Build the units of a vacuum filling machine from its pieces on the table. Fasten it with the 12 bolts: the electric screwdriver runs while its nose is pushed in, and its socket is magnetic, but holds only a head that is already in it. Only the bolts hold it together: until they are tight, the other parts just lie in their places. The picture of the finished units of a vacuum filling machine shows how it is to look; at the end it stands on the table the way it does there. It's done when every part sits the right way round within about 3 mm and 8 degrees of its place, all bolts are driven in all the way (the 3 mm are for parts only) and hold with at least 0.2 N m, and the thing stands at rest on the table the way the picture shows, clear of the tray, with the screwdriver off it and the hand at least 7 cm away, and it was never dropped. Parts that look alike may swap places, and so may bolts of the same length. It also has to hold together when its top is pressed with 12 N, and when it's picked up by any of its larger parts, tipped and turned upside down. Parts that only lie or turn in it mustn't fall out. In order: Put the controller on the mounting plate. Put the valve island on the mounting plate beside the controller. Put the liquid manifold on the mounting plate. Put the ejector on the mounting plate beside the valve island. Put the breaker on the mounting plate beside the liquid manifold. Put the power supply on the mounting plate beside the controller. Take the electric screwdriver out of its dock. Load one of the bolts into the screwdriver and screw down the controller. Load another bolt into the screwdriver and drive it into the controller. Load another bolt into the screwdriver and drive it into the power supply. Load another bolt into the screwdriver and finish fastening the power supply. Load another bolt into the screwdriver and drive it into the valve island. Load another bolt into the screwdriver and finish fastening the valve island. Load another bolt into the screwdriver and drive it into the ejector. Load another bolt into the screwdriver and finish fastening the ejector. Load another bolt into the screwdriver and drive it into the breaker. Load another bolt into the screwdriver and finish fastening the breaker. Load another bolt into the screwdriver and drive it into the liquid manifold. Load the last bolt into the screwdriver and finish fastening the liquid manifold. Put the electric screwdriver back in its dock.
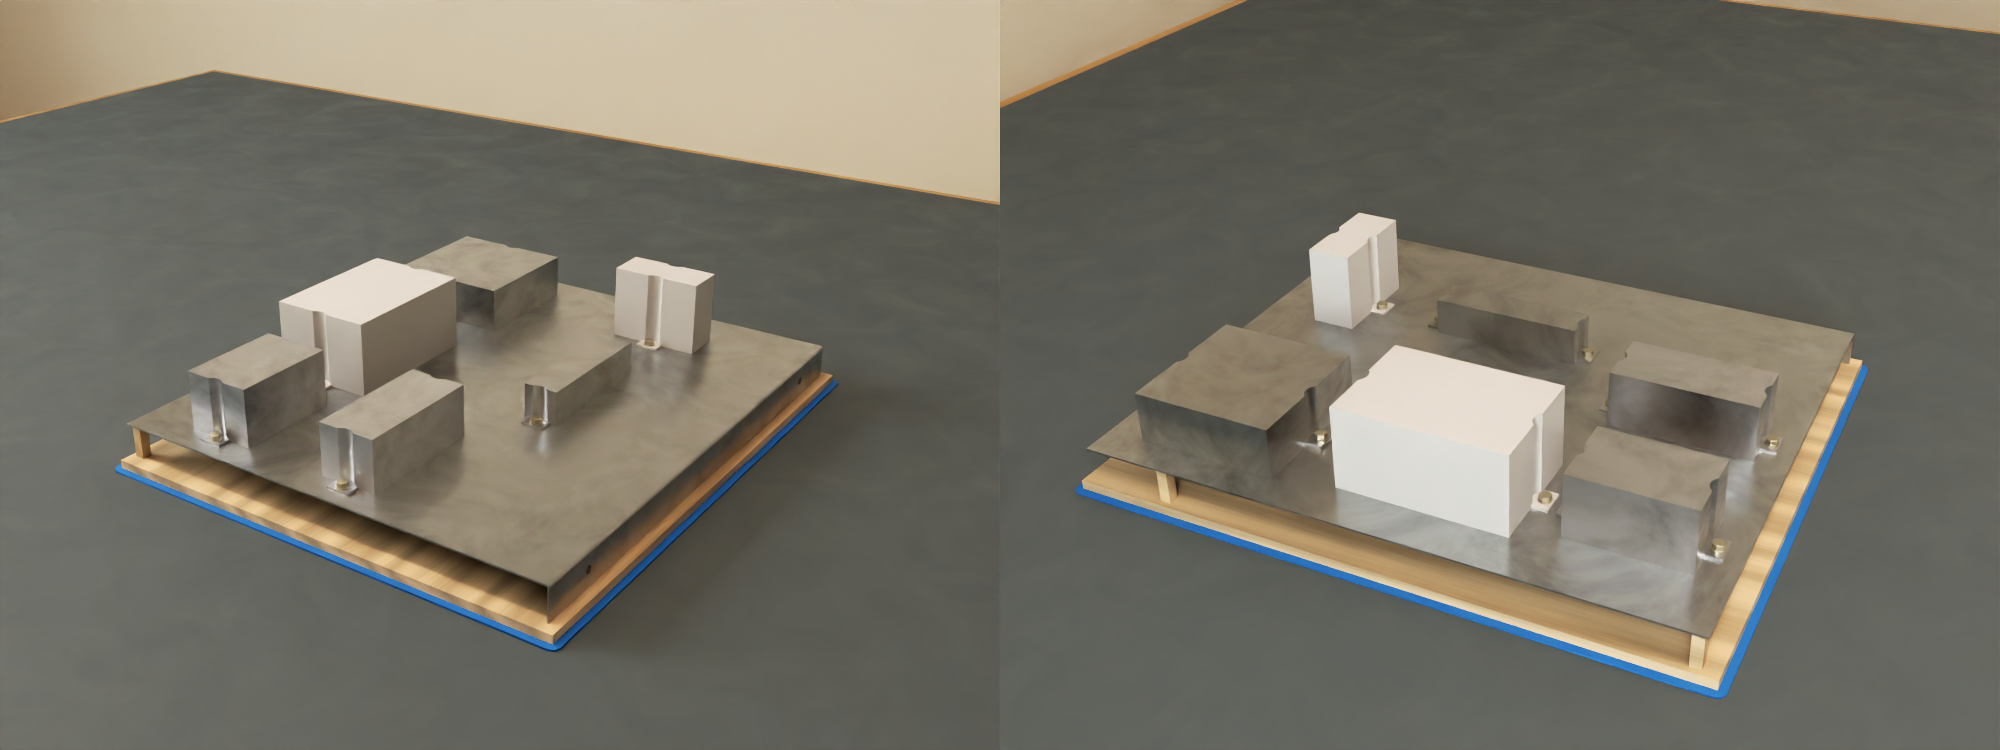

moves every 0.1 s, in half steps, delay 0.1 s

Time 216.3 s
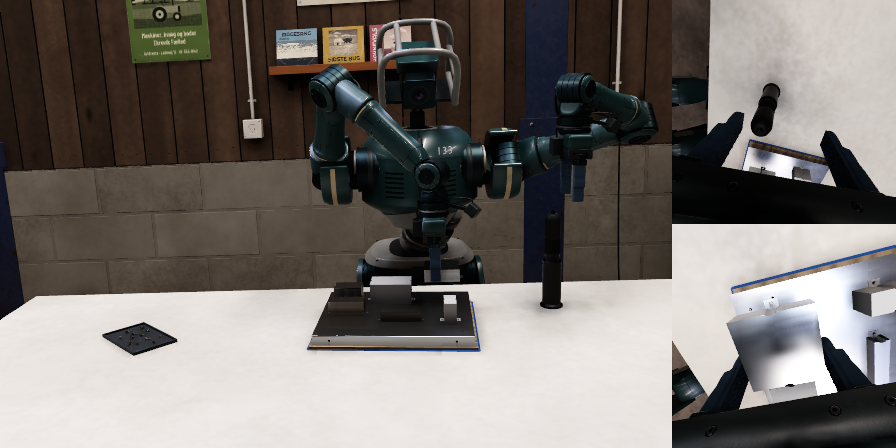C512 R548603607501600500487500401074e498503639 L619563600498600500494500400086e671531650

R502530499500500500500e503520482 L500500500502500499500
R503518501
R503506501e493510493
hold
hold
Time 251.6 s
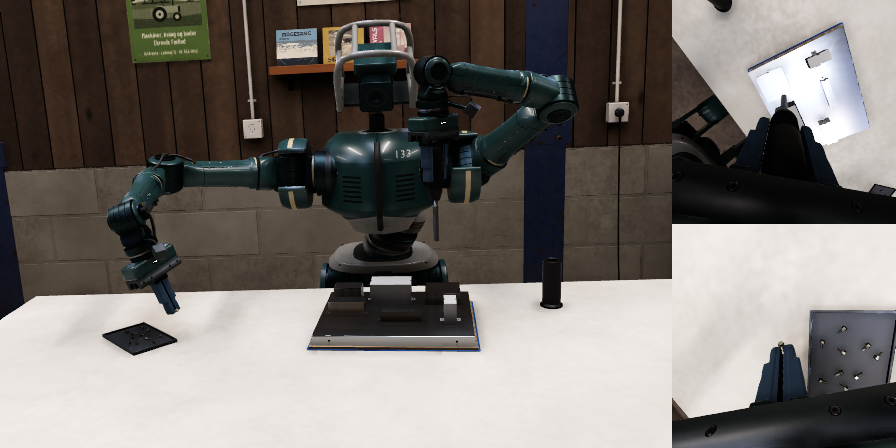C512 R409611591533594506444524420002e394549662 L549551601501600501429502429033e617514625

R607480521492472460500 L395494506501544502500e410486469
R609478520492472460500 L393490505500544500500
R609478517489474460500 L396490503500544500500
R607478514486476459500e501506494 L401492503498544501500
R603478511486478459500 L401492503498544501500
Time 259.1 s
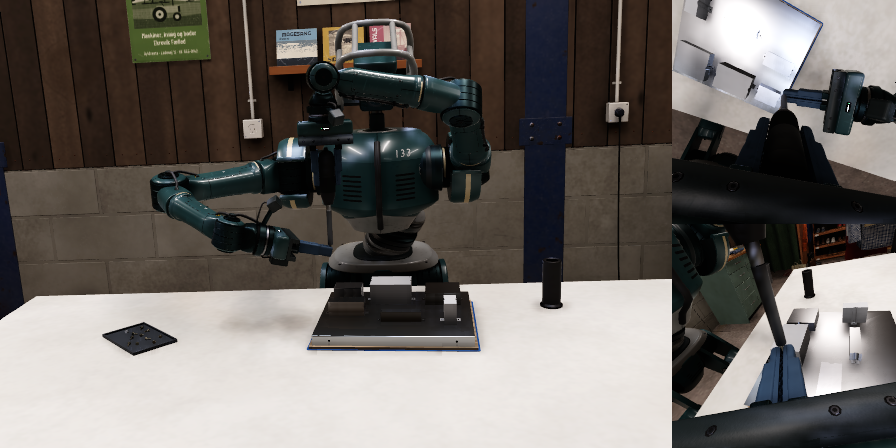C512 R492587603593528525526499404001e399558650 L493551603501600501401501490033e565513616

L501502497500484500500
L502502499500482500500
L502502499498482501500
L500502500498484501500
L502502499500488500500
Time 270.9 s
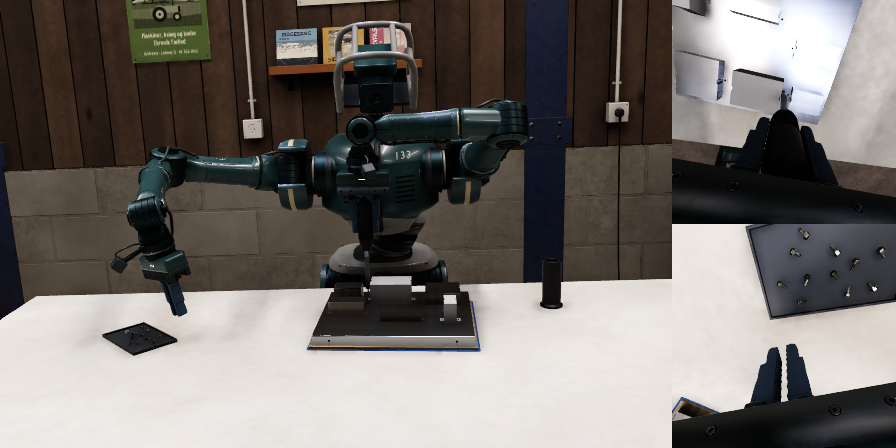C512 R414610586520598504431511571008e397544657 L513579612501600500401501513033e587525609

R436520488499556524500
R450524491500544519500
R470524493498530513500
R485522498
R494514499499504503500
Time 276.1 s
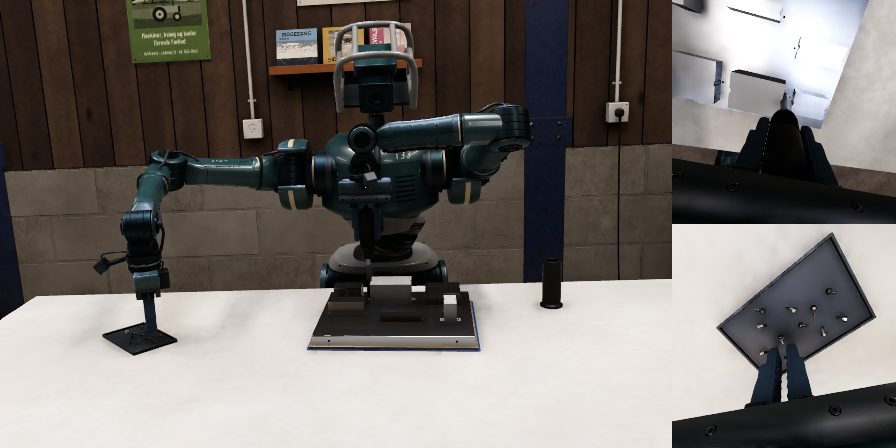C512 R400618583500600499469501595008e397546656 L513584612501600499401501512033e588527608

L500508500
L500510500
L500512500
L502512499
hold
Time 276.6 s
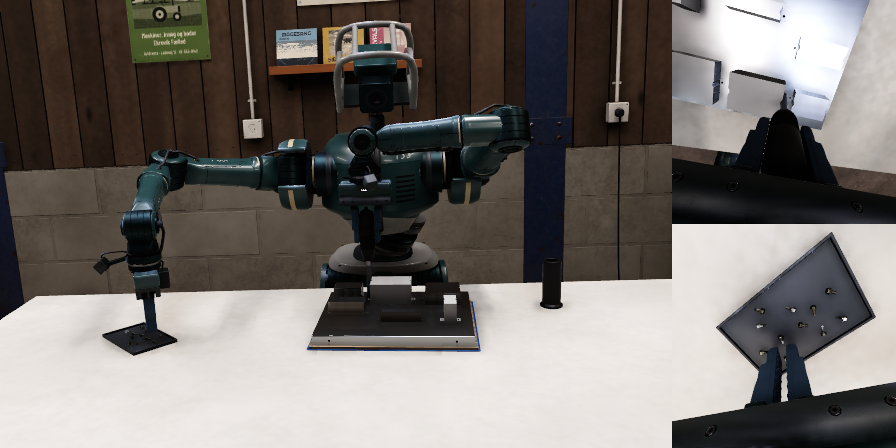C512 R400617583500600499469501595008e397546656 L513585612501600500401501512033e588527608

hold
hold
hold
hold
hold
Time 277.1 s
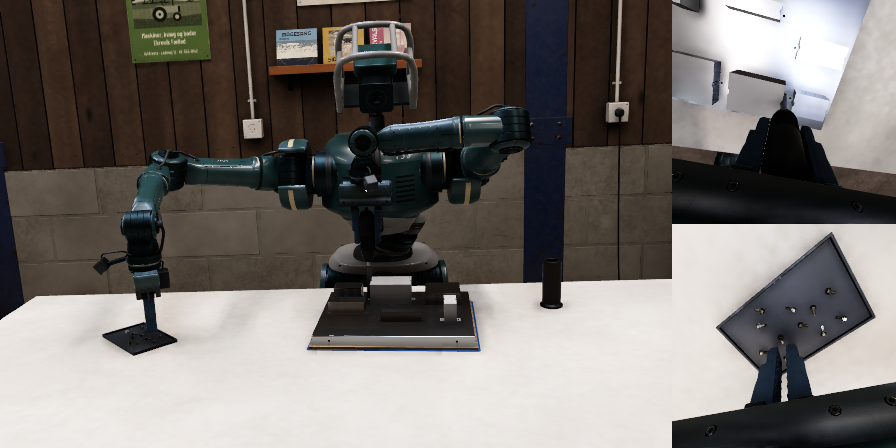C512 R400618583500600499469501595008e397546656 L513585612501600500401501512033e588528608

hold
hold
hold
hold
hold
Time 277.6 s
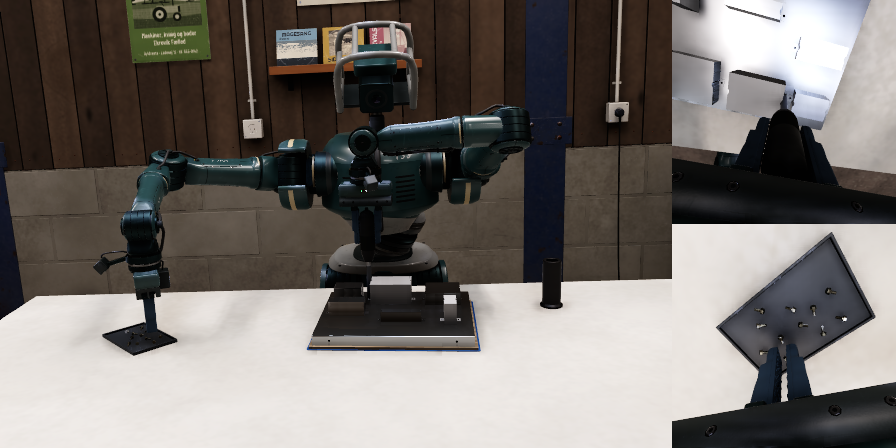C512 R400617583500600499469501595008e397546656 L513585612501600500401501512033e588528608

hold
hold
hold
hold
hold
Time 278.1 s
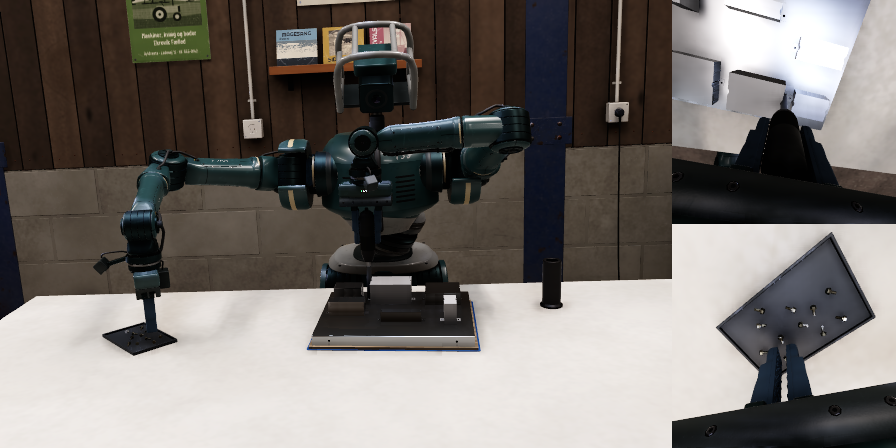C512 R400617583500600499469501595008e397546656 L513585612501600500401501512033e588528608

hold
hold
hold
hold
hold
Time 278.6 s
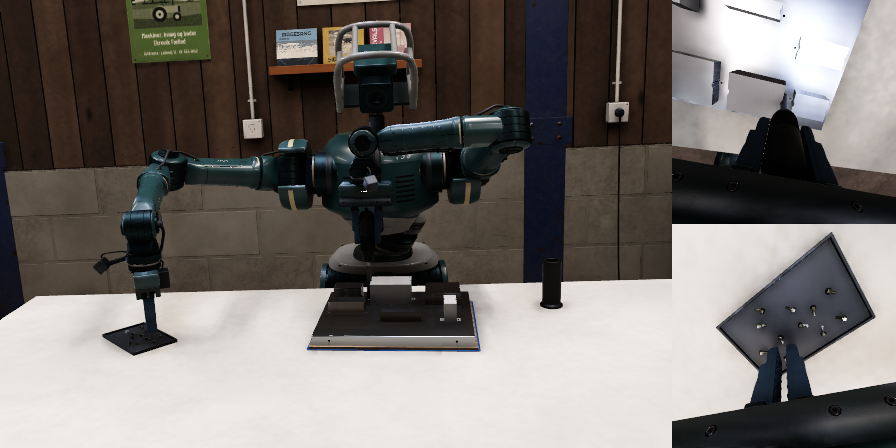C512 R400617583500600499469501595008e397546656 L513585612501600500401501512033e588528608

hold
R500504500 L502508499
R499510498
R501516497 L499510498
R501518497
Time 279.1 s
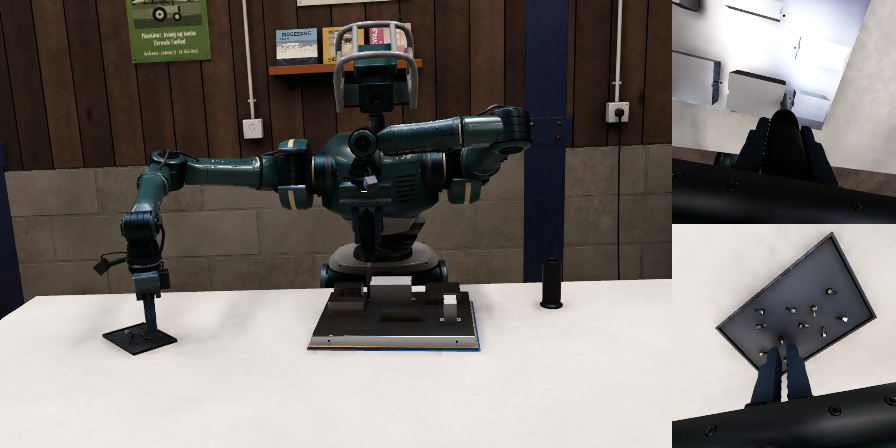C512 R400618583500600499469501595008e397546656 L513585612501600500401501512033e588528608

R501516497
R500512500 L500510500
R500510500
R500508500
hold
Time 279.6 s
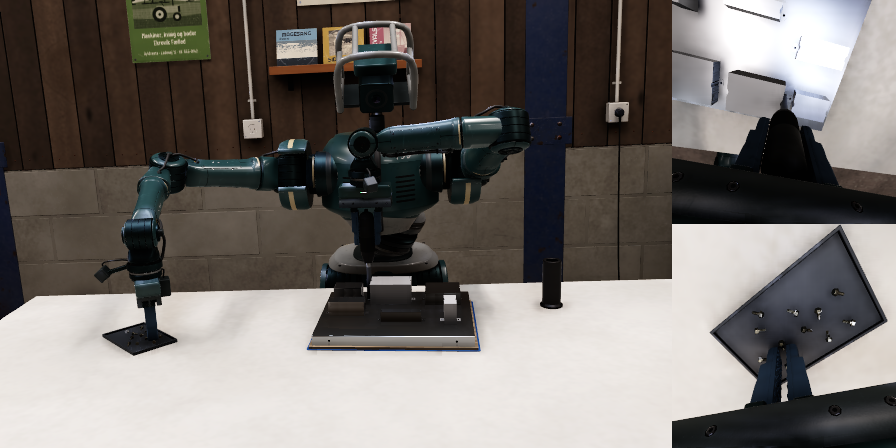C512 R400622583500600499469501595008e397547655 L513586612501600500401501512033e588528607

R502502499500500500492
hold
hold
hold
hold
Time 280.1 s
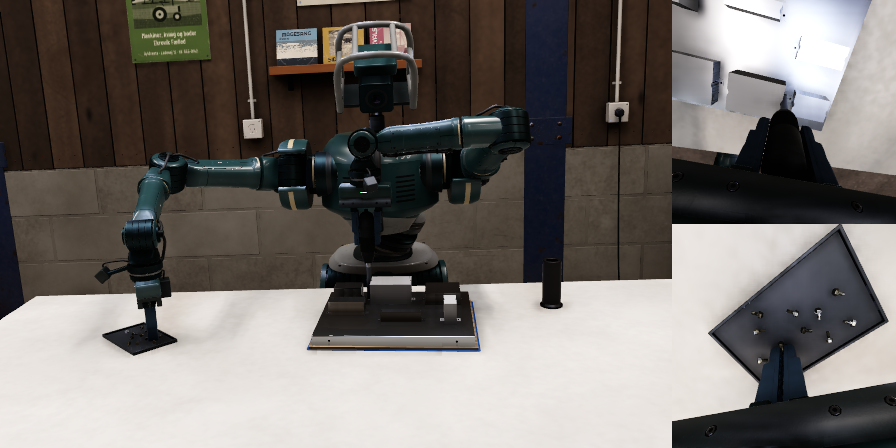C512 R400622583500600499469501595002e397547655 L513586612501600500401501512033e588528607

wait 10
R500498500 L500506500
R500492500 L500502500e500494500
R500484500 L500496500
R500476500 L501488502
R500476500 L499480503
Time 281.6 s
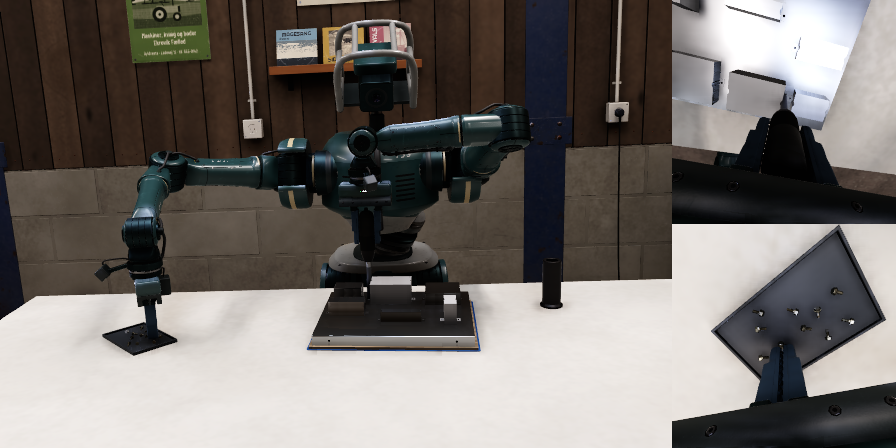C512 R400621583500600499469501595002e397546655 L513585612501600500401501512033e588527608

R500480500 L497466502
R499488503 L496462500
L496466500
R500500500 L497474499
L497482499
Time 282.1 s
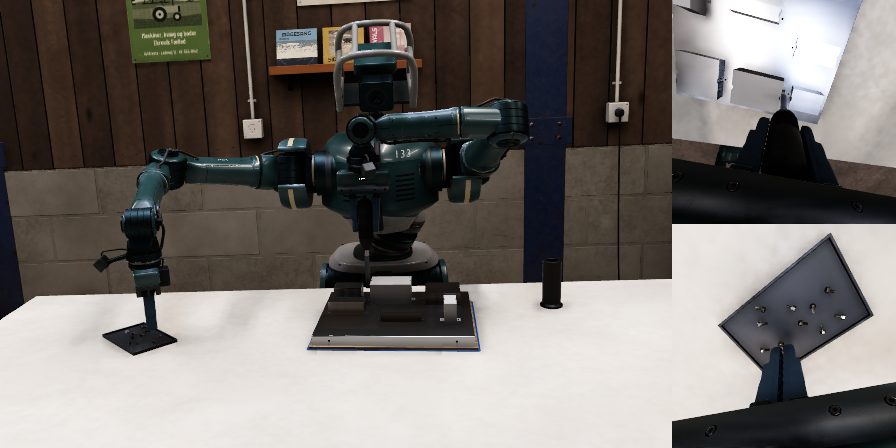C512 R400616583500600499469501595002e397545656 L513578613501600500401501512033e587524609

L500490500
hold
hold
L500498500
hold
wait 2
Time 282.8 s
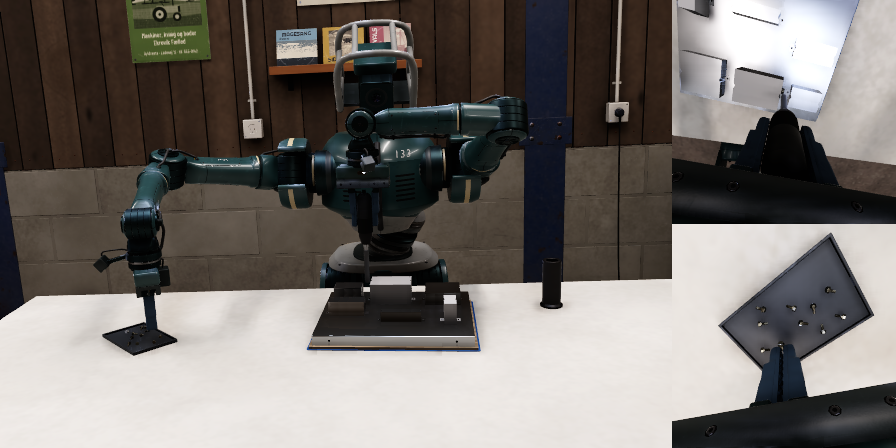C512 R400616583500600499469501595002e397545656 L512575613501600500401501512033e587523609

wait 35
R506500501501494497500 L500494500
R517498504500484493500 L500484500
R532494506502470487500 L494470499
R548490510500454481500 L490456495500496500500
R561488514499444475500 L480448487500492500500
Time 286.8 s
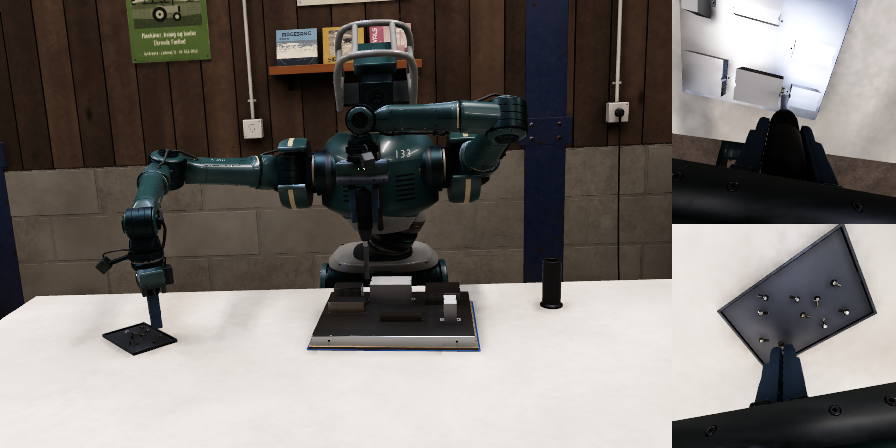C512 R404616583505600500458502591002e397546656 L512572612501600500401501513033e587522610

R565488518497438472500 L465442477500486500500e462472514
R567486517493436469500 L453440470500482500500
R566486516490438469500 L449440470500480500500
R566484516486438469500 L448444473498480501500
R569484516483438468500 L449450475498482501500
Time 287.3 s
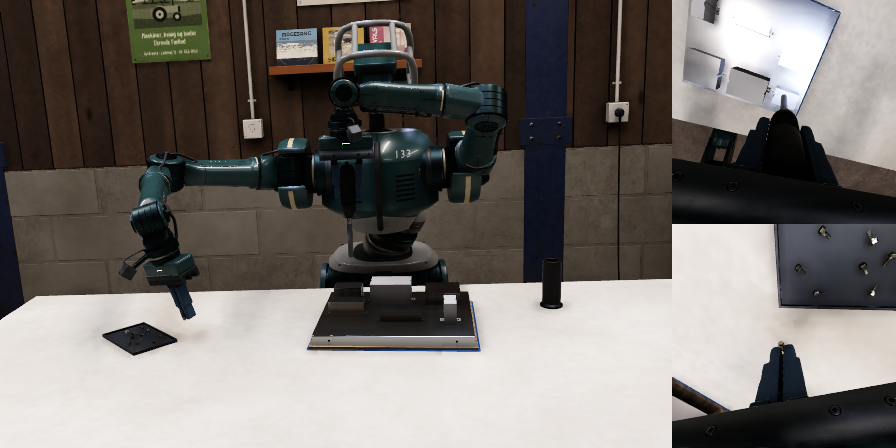C512 R420612588529596505419522554002e396548658 L503558606501600501400501499033e576516613

R569484516480442468500 L460466480498486501500
R571482515477442467500 L474486488500490500500
R569480514475444466500 L487502494500494500500
R569480514472444466500 L494506499
R568482512469448465500
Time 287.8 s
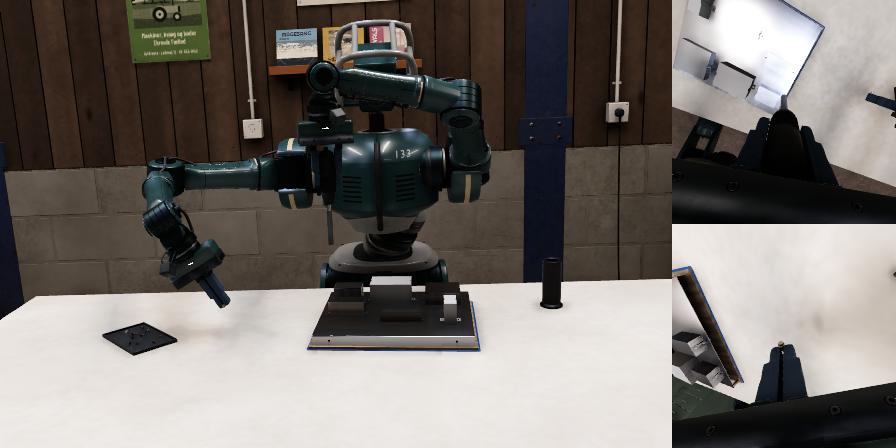C512 R438608592552585509415552499002e395551659 L494551602501600501401501488033e565514616

R567486513466450464500 L501502502
R565488514462452465500
R567488513459454464500
R568486515459456464500e501510494
R566484516457458465500
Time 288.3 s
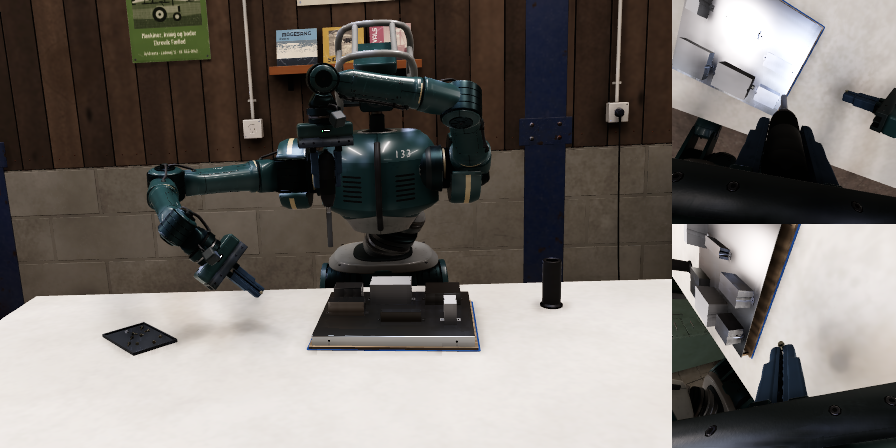C512 R456604595572569513447565446002e395555659 L493552602501600500401501488033e565514616

R564482517454460463500 L500498500
R563484515453464461500
R565484514451466462500
R568482515448468462500
R565480514449474463500
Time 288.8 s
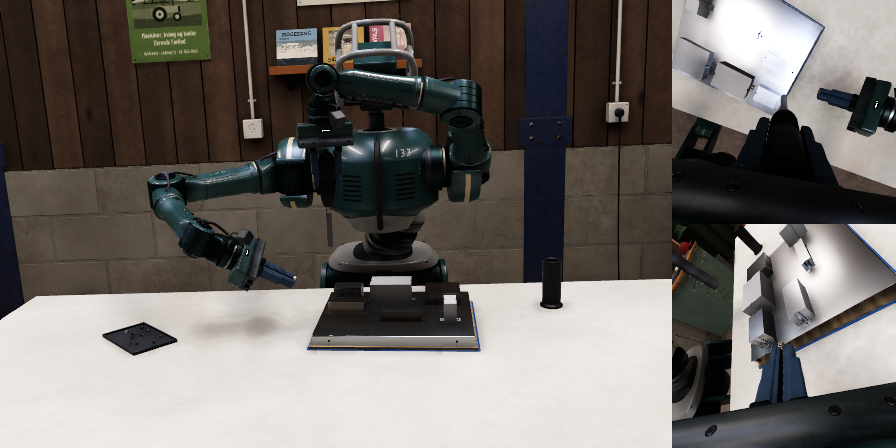C512 R473601599586548516492544410002e396560657 L493552602501600501401501488033e565514616

R562478516449476463500
R556482515455482469500
R548488513469488477500
R536494508483494487500e505506490
R519498505492498495500
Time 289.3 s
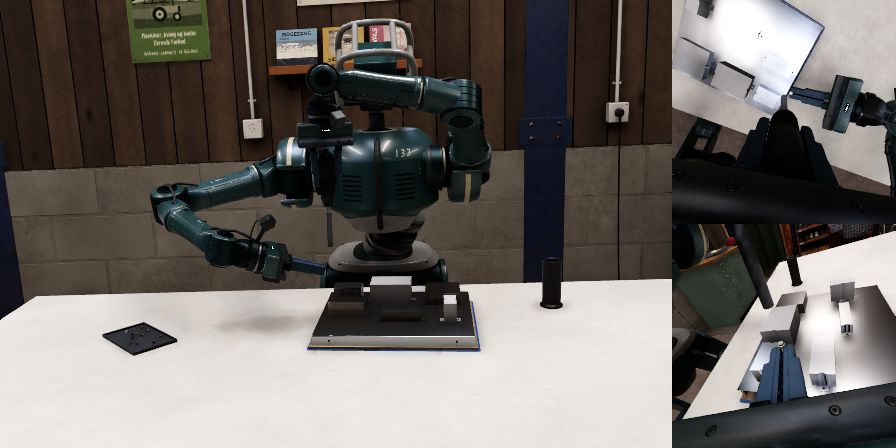C512 R489596602594528518518503402002e398567655 L493552602501600501401501488033e565514616

R508500502
hold
hold
R500500500
hold
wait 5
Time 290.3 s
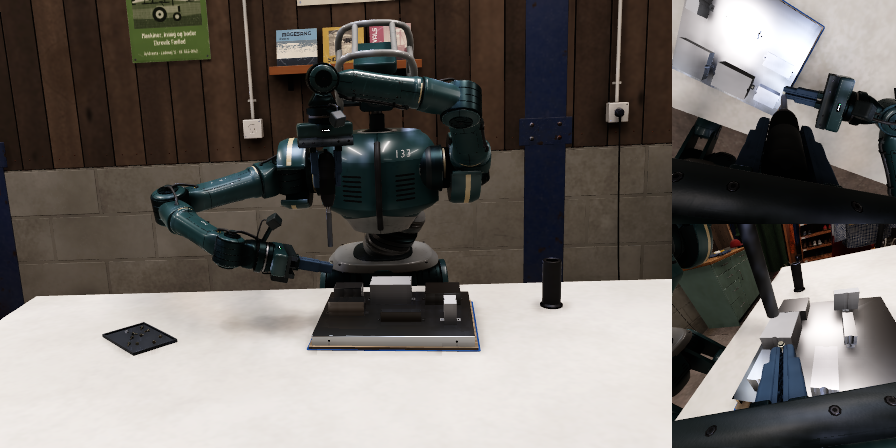C512 R492596603595527518519499402002e398567654 L493552602501600501401501488033e565514616

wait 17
R500498500500498500500
R499492498
R501482497500498500500
R502474499500498500500
R502470499500496500500
R500472500
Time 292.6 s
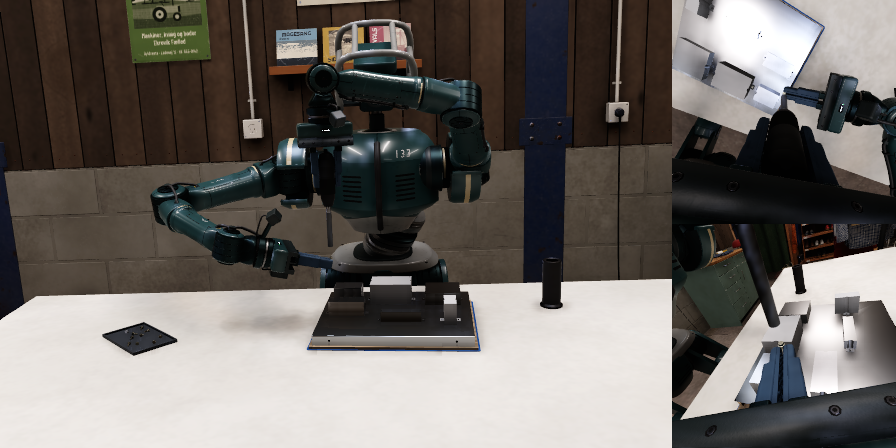C512 R492593602594527519520499402002e398566653 L493552602501600501401501488033e565514616

R500478500
R498484501
R498490501500502500500
R500494500500506500500
R501496502499510498500
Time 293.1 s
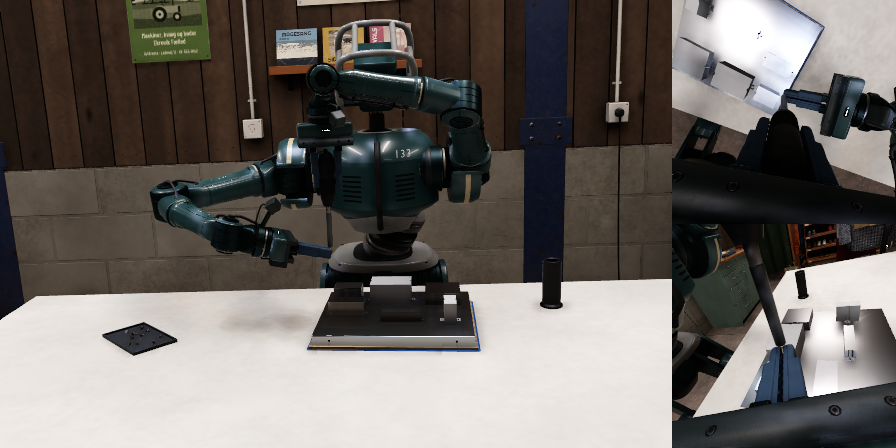C512 R492588602594527520521499402002e398564653 L493551602501600501401501488033e565514616

R500500500499514498500
R500500500500512500500
R500500500500508500500
R500498500500502500500
R498498501500494500500
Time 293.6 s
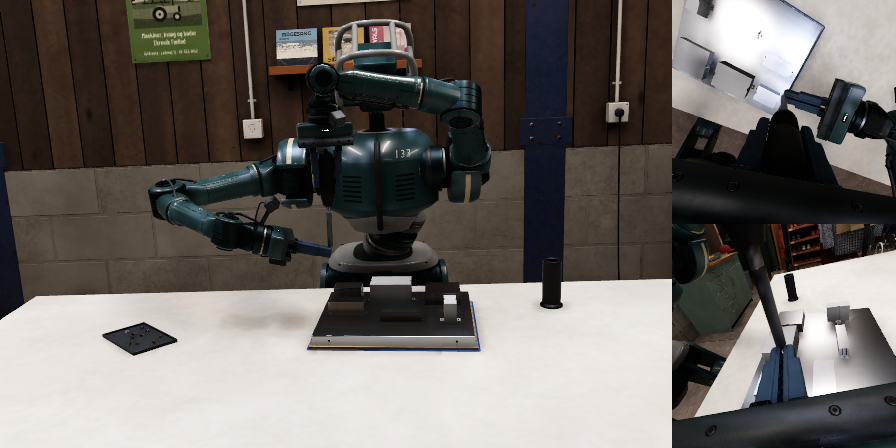C512 R492587603596527512512499401002e396564657 L493551602501600501401501488033e565514616

R500498500500488500500
R500498500500486500500
R500498500500488500500
R500498500500492500500
hold
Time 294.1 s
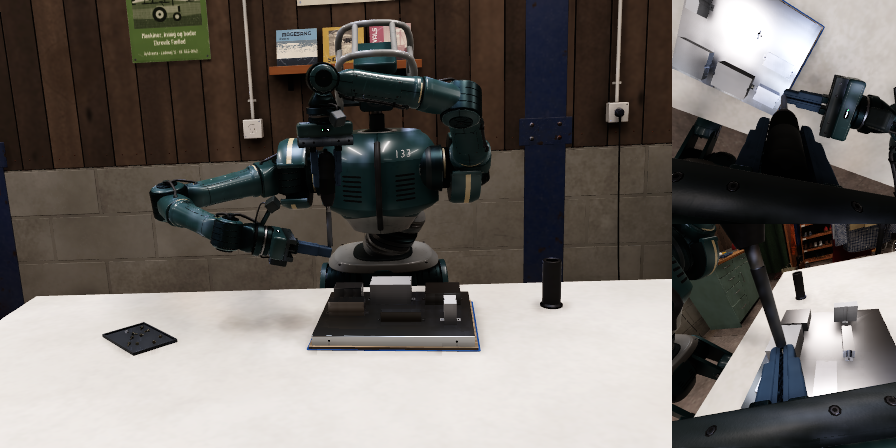C512 R492587602594527518519499402002e398564654 L493551602501600501401501487033e565514616

hold
hold
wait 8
R500500500
R500502500
R500504500
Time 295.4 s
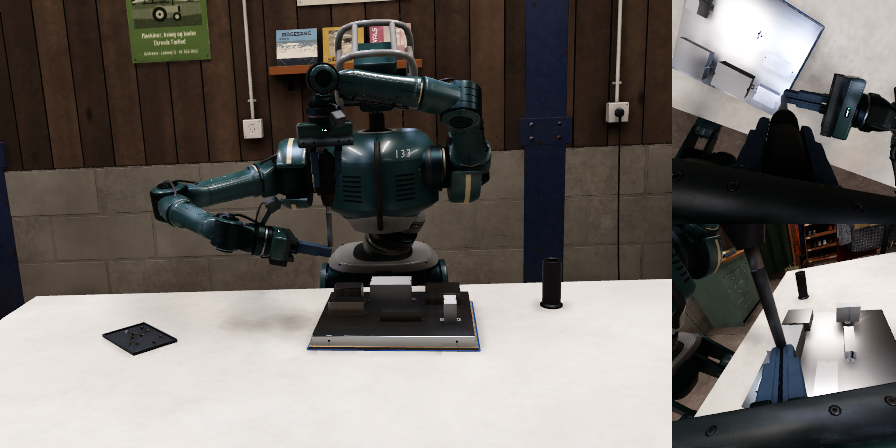C512 R492587602594527521522499402001e398564653 L493551602501600501401501488033e565514616

hold
R501502502
hold
hold
R500502500
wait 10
R500502500500500500514
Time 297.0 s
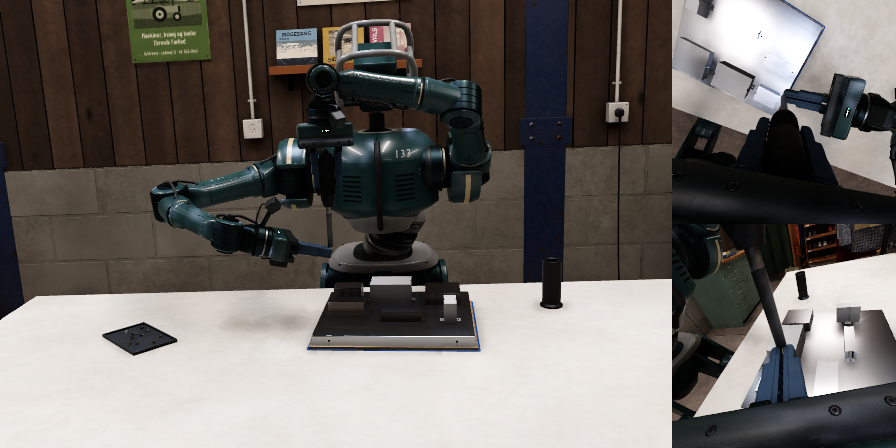C512 R492587602594527521522499402002e398565653 L493552602501600501401501488033e565514616

R500502500500500500507
hold
hold
hold
hold
